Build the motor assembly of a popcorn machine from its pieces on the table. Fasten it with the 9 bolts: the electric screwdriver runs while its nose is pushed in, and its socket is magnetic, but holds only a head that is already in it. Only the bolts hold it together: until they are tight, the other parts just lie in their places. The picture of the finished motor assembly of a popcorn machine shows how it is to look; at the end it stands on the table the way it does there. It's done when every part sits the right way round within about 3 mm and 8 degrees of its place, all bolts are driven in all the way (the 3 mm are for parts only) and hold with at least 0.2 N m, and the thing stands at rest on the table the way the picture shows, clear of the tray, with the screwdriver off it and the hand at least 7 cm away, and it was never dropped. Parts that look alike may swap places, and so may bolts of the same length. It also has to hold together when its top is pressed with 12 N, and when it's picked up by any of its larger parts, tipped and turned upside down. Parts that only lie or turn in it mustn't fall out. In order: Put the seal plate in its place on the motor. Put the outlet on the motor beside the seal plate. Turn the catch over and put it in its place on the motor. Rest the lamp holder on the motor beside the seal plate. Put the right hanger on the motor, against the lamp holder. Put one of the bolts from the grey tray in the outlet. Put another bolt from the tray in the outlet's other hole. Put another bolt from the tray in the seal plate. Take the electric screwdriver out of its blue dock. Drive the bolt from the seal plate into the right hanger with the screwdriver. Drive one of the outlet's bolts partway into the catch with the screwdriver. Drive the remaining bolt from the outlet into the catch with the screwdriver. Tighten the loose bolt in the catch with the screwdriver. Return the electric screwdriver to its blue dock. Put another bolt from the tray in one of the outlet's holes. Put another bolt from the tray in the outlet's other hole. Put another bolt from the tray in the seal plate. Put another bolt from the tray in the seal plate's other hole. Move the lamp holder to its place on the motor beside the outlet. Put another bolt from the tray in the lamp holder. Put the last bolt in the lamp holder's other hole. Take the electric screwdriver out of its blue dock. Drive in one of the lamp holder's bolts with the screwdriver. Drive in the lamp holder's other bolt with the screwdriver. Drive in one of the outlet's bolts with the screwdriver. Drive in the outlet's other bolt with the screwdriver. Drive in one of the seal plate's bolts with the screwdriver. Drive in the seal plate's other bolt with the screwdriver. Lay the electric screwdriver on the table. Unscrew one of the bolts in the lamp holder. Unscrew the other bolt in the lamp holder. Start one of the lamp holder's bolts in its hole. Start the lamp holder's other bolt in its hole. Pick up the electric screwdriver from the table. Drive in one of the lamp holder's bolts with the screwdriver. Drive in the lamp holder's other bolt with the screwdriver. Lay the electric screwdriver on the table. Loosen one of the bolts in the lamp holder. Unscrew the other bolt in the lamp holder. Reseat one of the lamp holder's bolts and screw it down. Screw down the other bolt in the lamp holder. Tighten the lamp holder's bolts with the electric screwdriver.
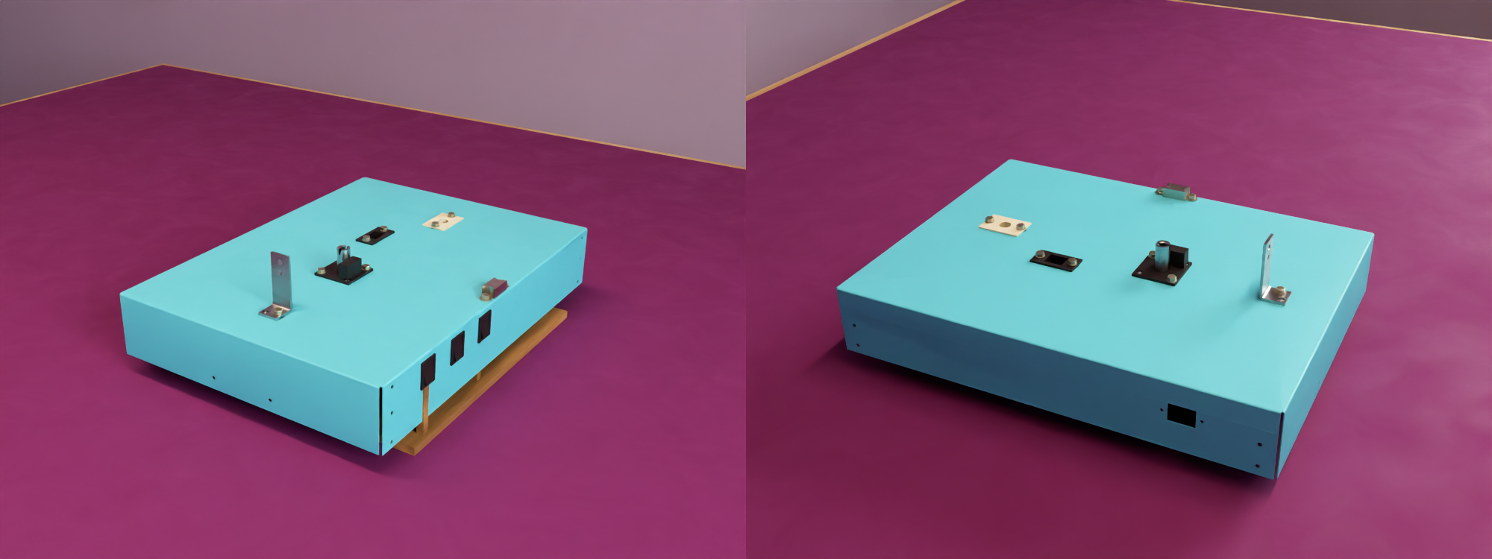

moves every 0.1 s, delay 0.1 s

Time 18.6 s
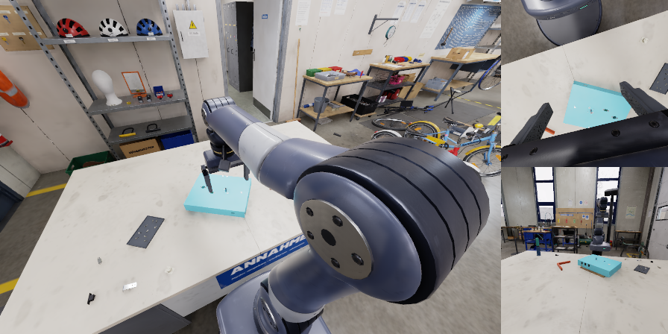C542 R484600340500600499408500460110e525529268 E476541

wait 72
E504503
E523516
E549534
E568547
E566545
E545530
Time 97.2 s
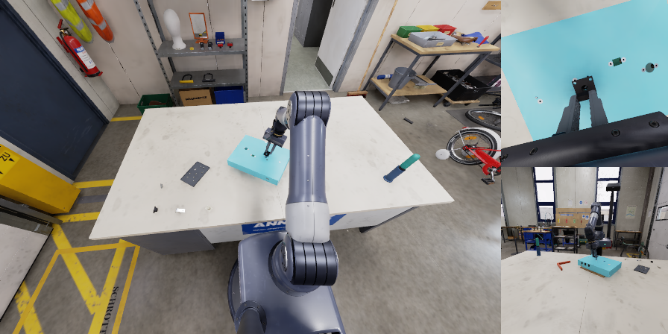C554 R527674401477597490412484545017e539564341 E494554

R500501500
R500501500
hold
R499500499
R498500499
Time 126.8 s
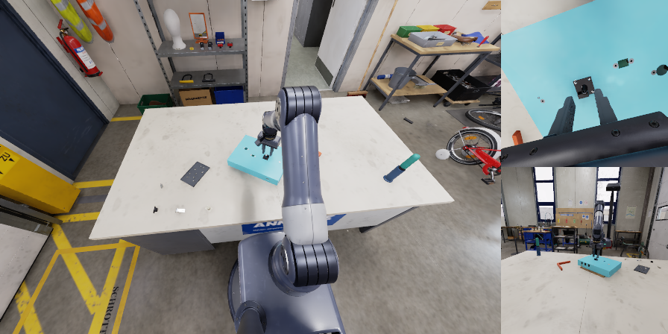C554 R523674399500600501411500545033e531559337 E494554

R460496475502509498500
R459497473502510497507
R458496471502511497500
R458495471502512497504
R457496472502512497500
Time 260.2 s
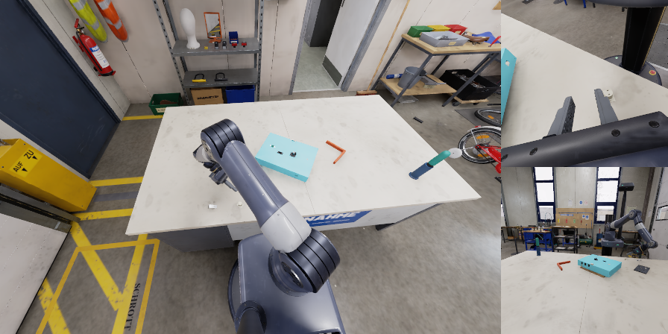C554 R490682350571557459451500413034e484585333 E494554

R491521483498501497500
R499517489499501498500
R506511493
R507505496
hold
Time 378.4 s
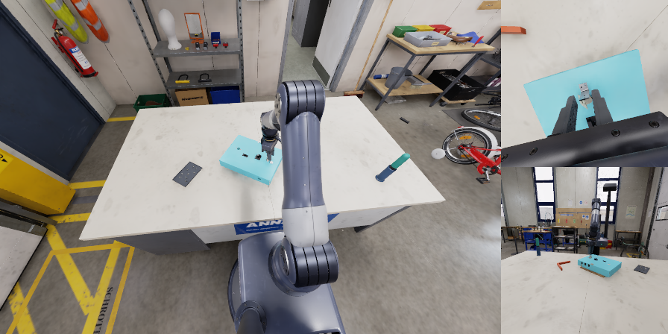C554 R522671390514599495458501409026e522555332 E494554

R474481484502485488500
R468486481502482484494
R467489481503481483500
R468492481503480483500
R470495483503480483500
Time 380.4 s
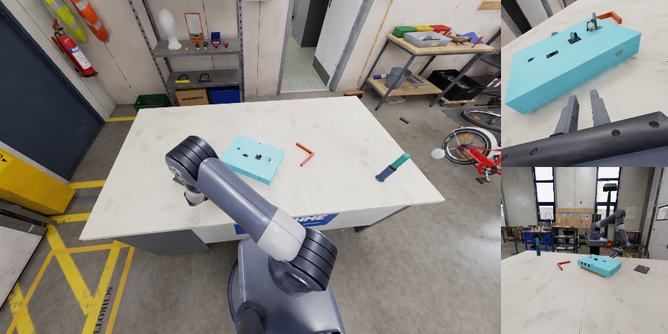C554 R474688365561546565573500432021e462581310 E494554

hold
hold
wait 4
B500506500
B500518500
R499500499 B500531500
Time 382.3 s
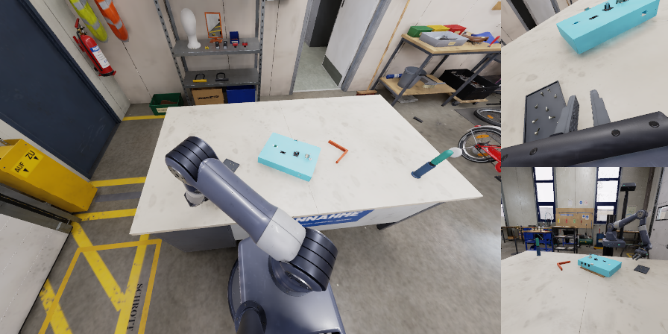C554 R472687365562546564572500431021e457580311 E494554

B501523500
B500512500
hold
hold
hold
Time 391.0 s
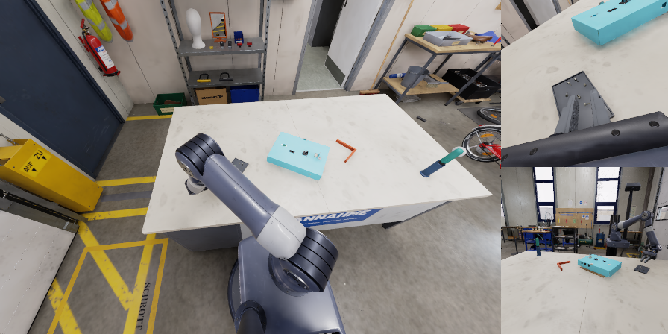C554 R476687383563546563571500430021e470587321 E494554

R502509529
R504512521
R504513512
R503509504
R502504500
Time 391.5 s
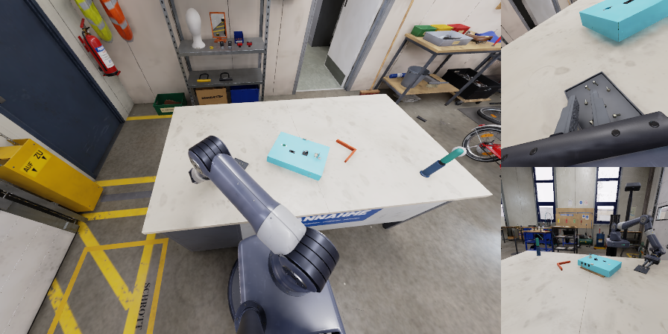C554 R476693395563546562570499429021e472594326 E494554

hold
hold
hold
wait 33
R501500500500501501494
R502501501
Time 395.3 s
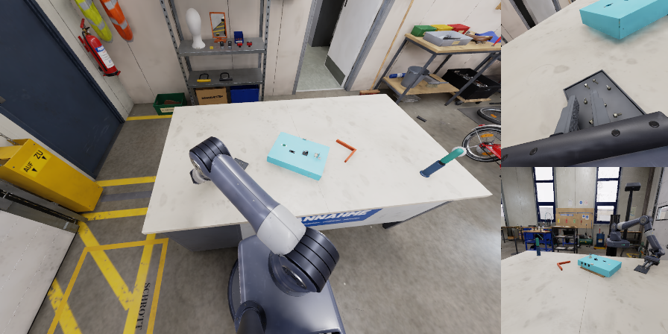C554 R477694395563546563571500429021e472595327 E494554

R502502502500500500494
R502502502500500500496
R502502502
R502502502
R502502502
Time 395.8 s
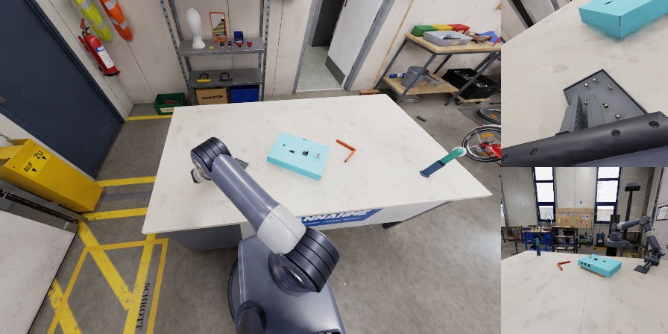C554 R477696396563547562570500429011e472597328 E494554

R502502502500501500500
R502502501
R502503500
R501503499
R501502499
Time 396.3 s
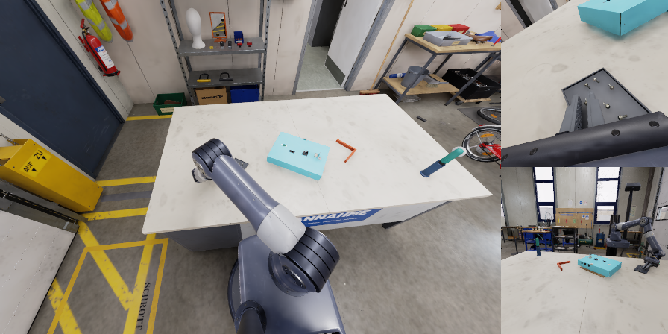C554 R478697397564546561569500428011e473599328 E494554

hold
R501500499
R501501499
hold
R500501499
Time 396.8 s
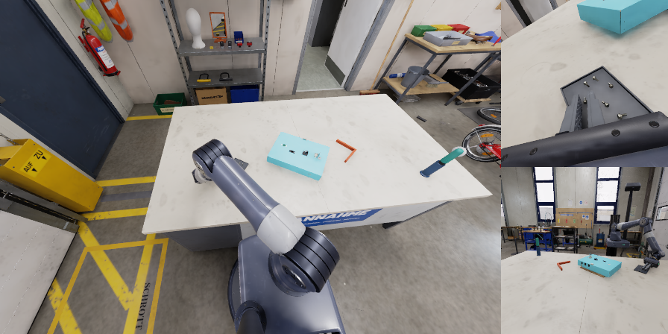C554 R478698397564546561569500428011e472599329 E494554

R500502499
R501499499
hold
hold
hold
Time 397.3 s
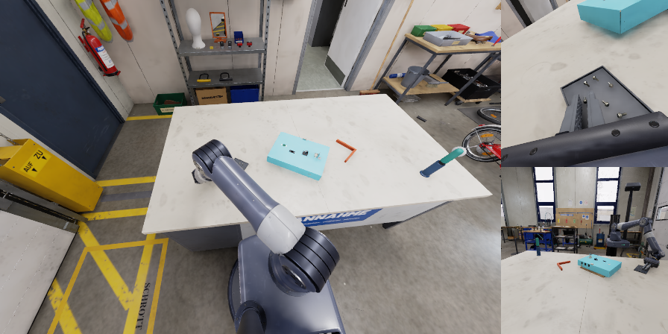C554 R478698397564546561569500428011e472599328 E494554

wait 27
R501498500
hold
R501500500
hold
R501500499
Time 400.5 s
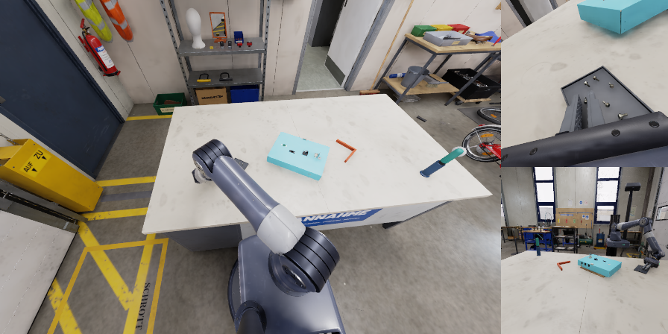C554 R478698397564546561569500428011e472600329 E494554

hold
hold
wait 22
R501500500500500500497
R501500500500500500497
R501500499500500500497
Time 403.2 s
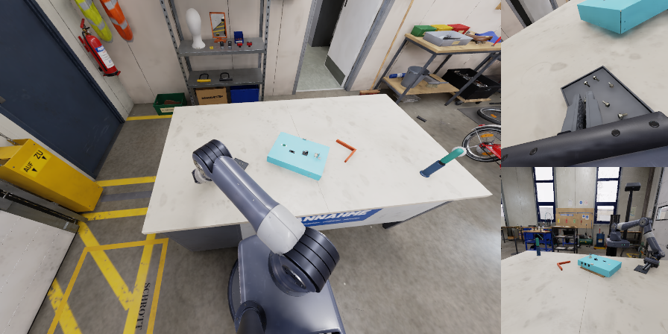C554 R478698397564546561569500428007e472600329 E494554

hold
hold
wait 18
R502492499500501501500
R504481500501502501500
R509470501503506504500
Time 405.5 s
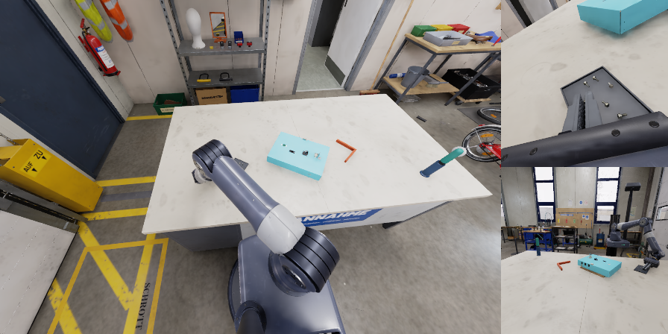C554 R478696397564546561569500427006e473596328 E494554

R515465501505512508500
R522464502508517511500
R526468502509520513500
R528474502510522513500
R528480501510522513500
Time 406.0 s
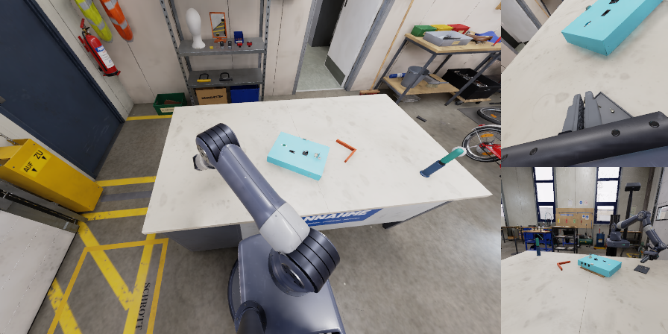C554 R487680398570551550548518414006e480583329 E494554

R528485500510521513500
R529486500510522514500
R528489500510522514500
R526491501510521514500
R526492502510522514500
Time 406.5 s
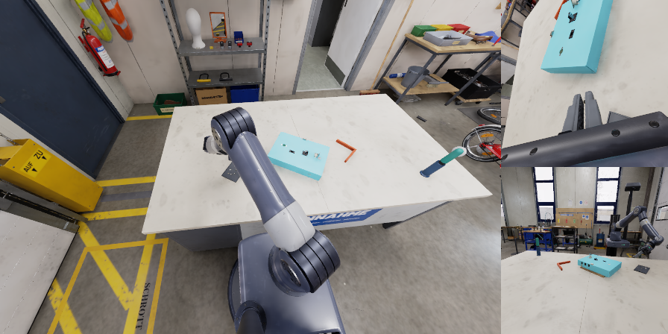C554 R502672399572562531503543410006e491574332 E494554

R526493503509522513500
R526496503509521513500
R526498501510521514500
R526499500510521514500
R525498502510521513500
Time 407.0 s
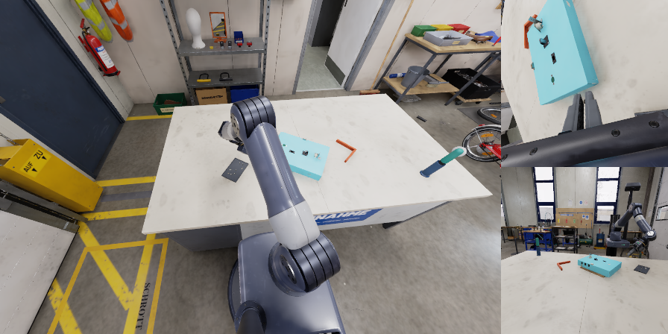C554 R517670400562577514451553431006e506566335 E494554

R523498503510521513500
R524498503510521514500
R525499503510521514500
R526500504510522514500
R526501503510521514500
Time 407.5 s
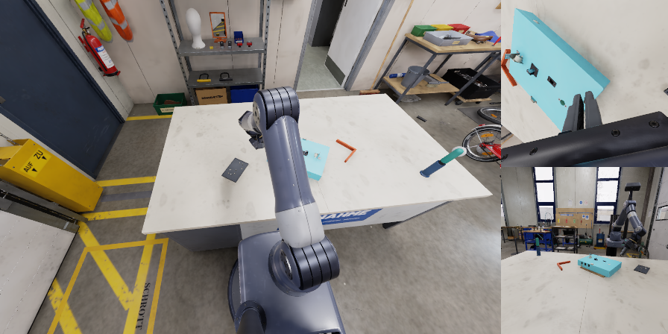C554 R530670402545589508417545469006e520561336 E494554

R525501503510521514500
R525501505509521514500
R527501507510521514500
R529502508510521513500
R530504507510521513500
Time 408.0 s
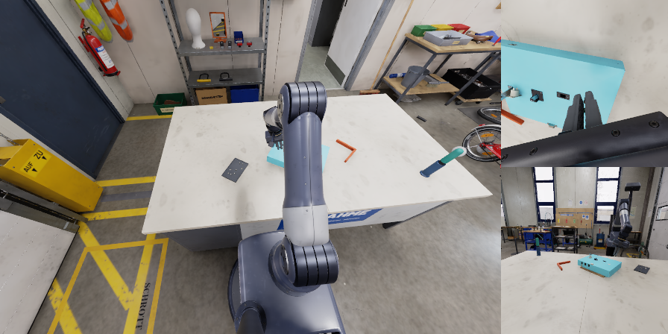C554 R544671405524596511403523513006e534558335 E494554

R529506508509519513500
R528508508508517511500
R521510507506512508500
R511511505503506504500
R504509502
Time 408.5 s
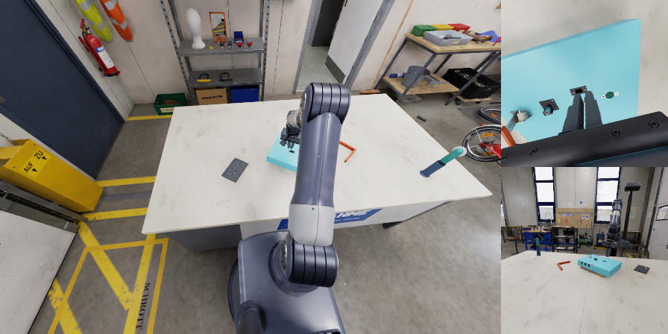C554 R558676410509598519410500544006e545561337 E494554

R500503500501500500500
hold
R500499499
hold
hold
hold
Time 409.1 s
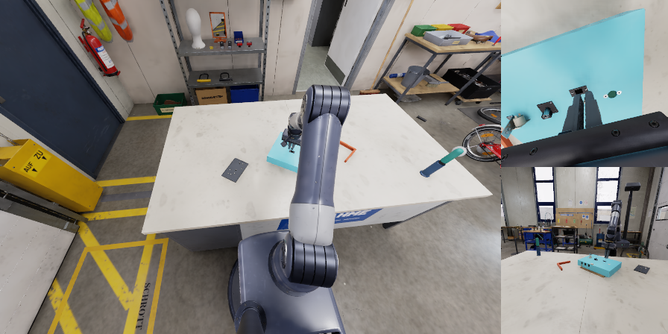C554 R558677411509598520410499544006e545562338 E494554

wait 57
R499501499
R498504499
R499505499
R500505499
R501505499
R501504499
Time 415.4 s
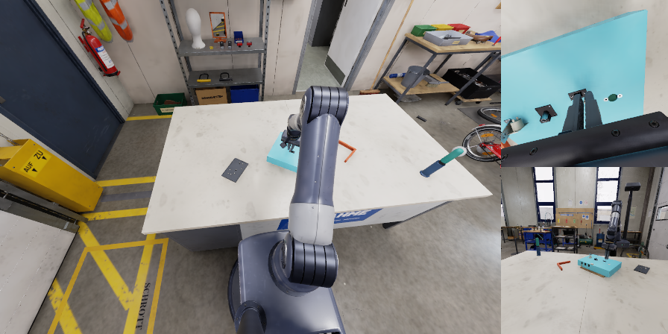C554 R558680410509598520410499544006e545563339 E494554

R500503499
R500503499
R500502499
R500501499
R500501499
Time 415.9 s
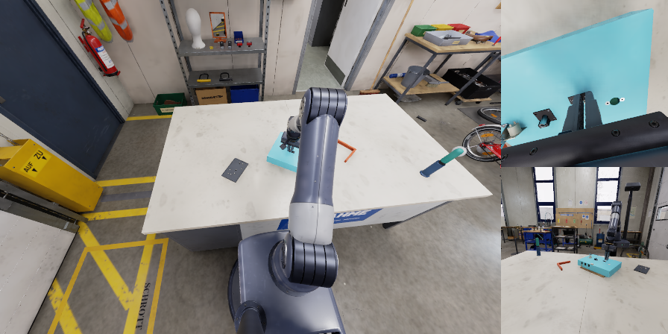C554 R558682410509598520410499544006e545564339 E494554

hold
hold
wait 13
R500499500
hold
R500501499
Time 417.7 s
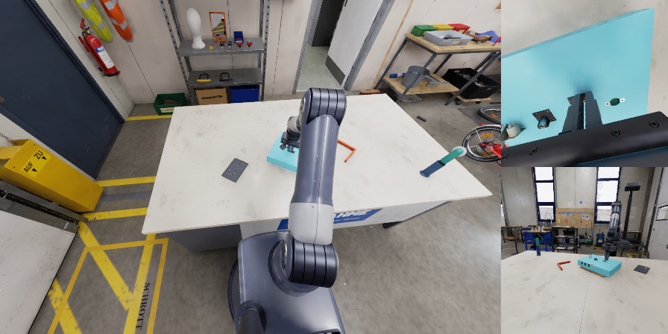C554 R558682411509598520410499544006e545565340 E494554

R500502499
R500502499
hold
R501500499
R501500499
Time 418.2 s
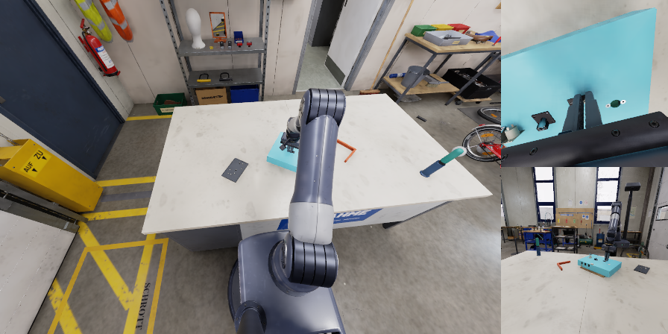C554 R558683411509598520410499544006e545565340 E494554

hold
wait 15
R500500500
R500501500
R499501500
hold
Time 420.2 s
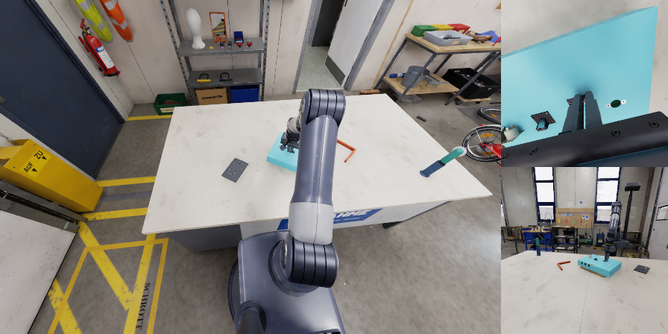C554 R558684411509597520410499544006e545566340 E494554

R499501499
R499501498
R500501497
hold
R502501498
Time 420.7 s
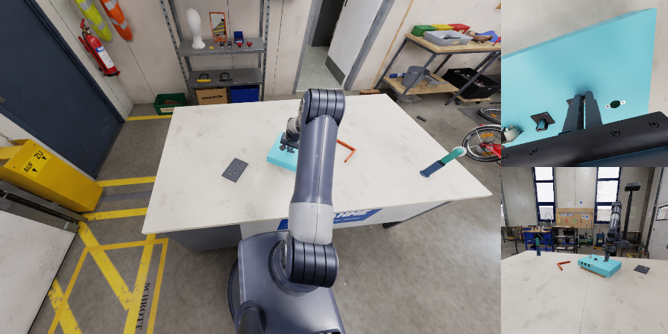C554 R557684411509597520410499544006e545565340 E494554

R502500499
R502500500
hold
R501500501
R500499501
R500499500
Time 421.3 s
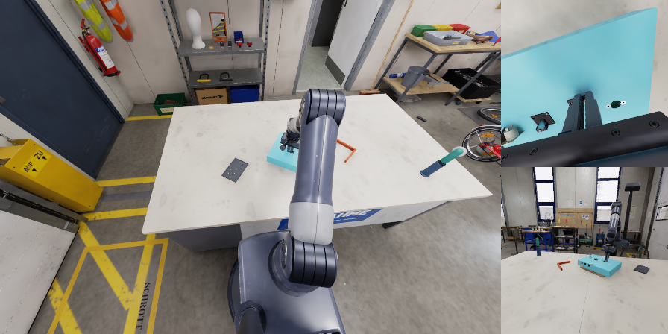C554 R558684411509598520410499544006e545566341 E494554

hold
R500499499
hold
R501499499
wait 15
R500500499
R499501500
hold
R499500500
R498500499
hold
R499500498
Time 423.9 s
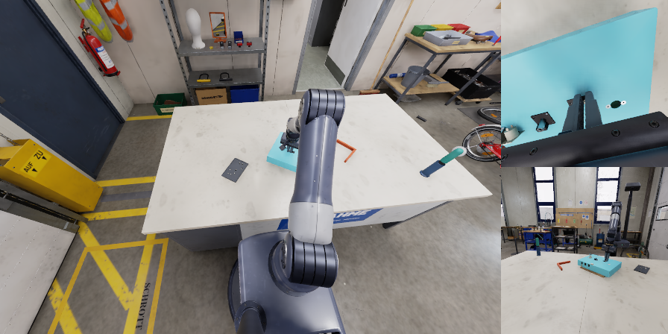C554 R557684411510597520410500544006e544566340 E494554

R500501498
hold
R501501498
R501500499
hold
R500500500
hold
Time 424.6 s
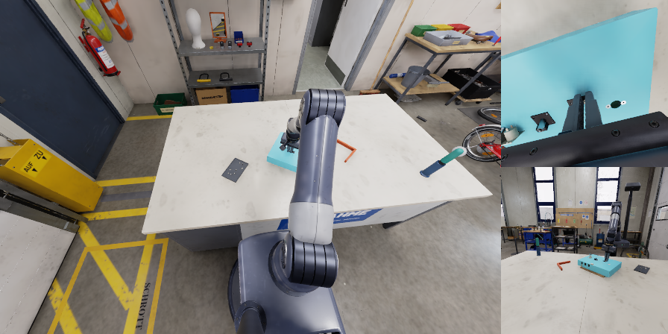C554 R558684411509598520410499544006e545565340 E494554

R499500500
hold
R499500499
R500500499
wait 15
R500500499500500500511
hold
R500499499
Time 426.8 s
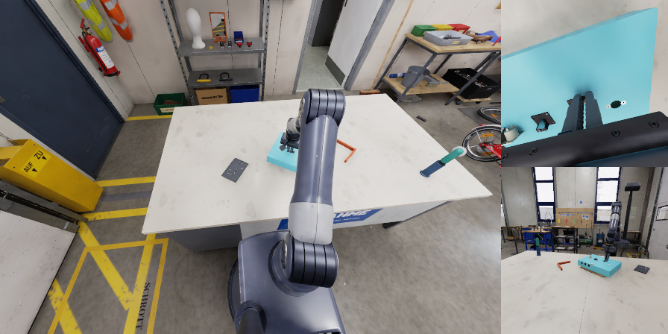C554 R557684411510597520410500544011e545566340 E494554

hold
hold
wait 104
R498492498500499499500
R496483497499496498500
R487482493497489495500
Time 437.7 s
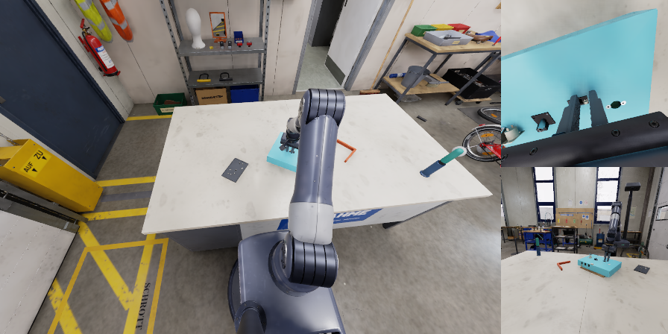C554 R557682410510597520410501543017e544563339 E494554

R479488490495482491504
R475493488495478488500
R477495487495477487500
R478495489494477488500
R478495490494477488500
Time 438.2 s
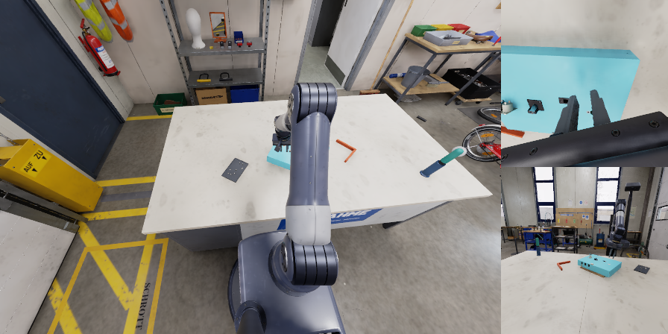C554 R545677405522596517403521506021e533559336 E494554

R479496490494477487500
R479497491495477487503
R479498492495477487500
R480499491494478487496
R481498491494478487500
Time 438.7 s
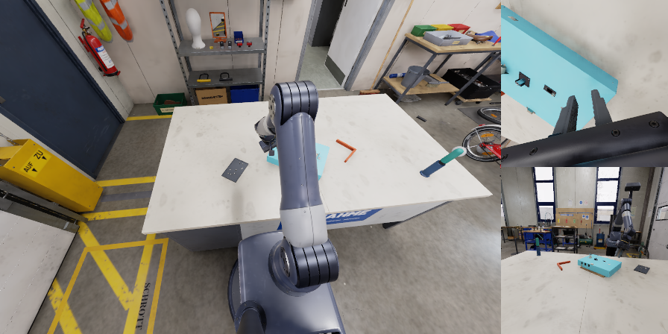C554 R535675401536591520415541466024e523558334 E494554

R481498491495478487500
R481498491495477486500
R482499492495478486500
R482500493495478486500
R481501493495478486500
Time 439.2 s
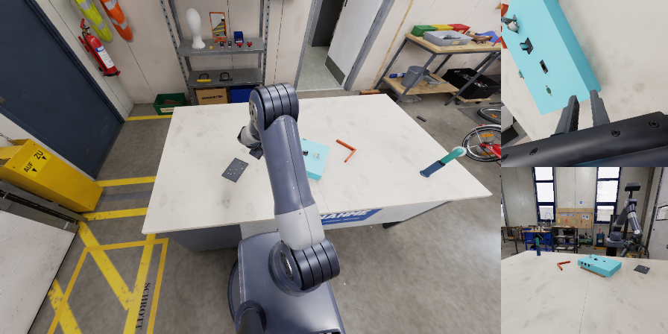C554 R523674396549582530455554429020e510558331 E494554

R481500493495478486500
R481500493496478486500
R481500493496478486500
R480501494496478485500
R480501494496479485500
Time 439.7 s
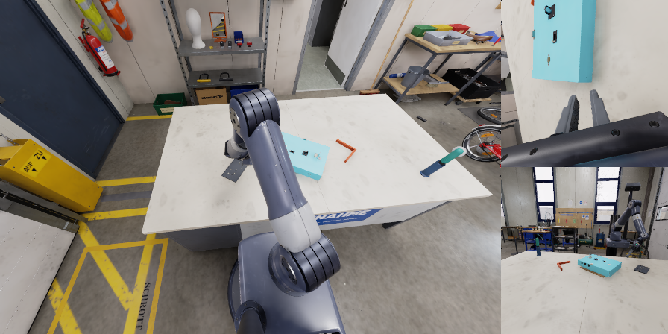C554 R512675393554570546505552415020e500561328 E494554

R479501494496479485500
R479501494497479485500
R479503494497479485500
R478505494497478485500
R477506494497478485500
